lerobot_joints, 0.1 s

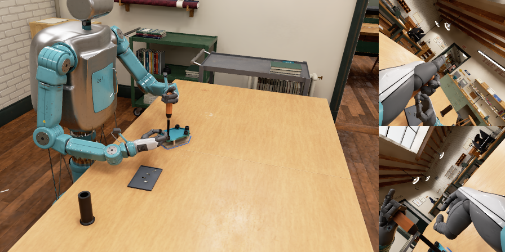R joints -3 12 -2 99 128 -34 -22, 471 -139 138, 29 94 19, 95 -31 9, 4, tips 17 33 107, 18 61 108, 6 44 74. L joints 36 18 -44 98 111 -32 20, 439 -93 260, -43 -90 12, -90 42 -4, 0, tips 66 -94 79, 22 -36 64, 5 -34 61. Torso joints 280. Base. Camera 862 -1297 783, -21 87 -45, 97 25 4
{"right_j1.pos": -3.0, "right_j2.pos": 12.0, "right_j3.pos": -2.4, "right_j4.pos": 98.7, "right_j5.pos": 128.0, "right_j6.pos": -34.4, "right_j7.pos": -22.1, "right_grip.pos": 4, "right_thumb_x.pos": 17.3, "right_thumb_y.pos": 33.0, "right_thumb_z.pos": 106.6, "right_index_x.pos": 18.0, "right_index_y.pos": 61.0, "right_index_z.pos": 107.7, "right_middle_x.pos": 6.4, "right_middle_y.pos": 43.7, "right_middle_z.pos": 74.2, "left_j1.pos": 36.3, "left_j2.pos": 17.8, "left_j3.pos": -44.4, "left_j4.pos": 98.1, "left_j5.pos": 111.3, "left_j6.pos": -31.8, "left_j7.pos": 19.6, "left_grip.pos": 0, "left_thumb_x.pos": 66.0, "left_thumb_y.pos": -94.2, "left_thumb_z.pos": 79.5, "left_index_x.pos": 22.0, "left_index_y.pos": -35.6, "left_index_z.pos": 63.9, "left_middle_x.pos": 4.7, "left_middle_y.pos": -33.9, "left_middle_z.pos": 61.2, "t1.pos": 279.6, "forward.pos": 0.0, "left.pos": 0.0, "turn_left.pos": 0.0}

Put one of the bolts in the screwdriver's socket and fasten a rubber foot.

{"right_j1.pos": -3.0, "right_j2.pos": 12.0, "right_j3.pos": -2.4, "right_j4.pos": 98.7, "right_j5.pos": 128.0, "right_j6.pos": -34.4, "right_j7.pos": -22.1, "right_grip.pos": 5, "right_thumb_x.pos": 17.3, "right_thumb_y.pos": 32.8, "right_thumb_z.pos": 106.7, "right_index_x.pos": 17.6, "right_index_y.pos": 61.0, "right_index_z.pos": 107.6, "right_middle_x.pos": 6.3, "right_middle_y.pos": 44.0, "right_middle_z.pos": 74.6, "left_j1.pos": 36.2, "left_j2.pos": 17.7, "left_j3.pos": -44.4, "left_j4.pos": 97.8, "left_j5.pos": 111.3, "left_j6.pos": -32.0, "left_j7.pos": 19.3, "left_grip.pos": 0, "left_thumb_x.pos": 64.2, "left_thumb_y.pos": -95.2, "left_thumb_z.pos": 79.5, "left_index_x.pos": 22.3, "left_index_y.pos": -40.0, "left_index_z.pos": 58.8, "left_middle_x.pos": 5.2, "left_middle_y.pos": -39.4, "left_middle_z.pos": 54.1, "t1.pos": 279.6, "forward.pos": 0.0, "left.pos": 0.0, "turn_left.pos": 0.0}
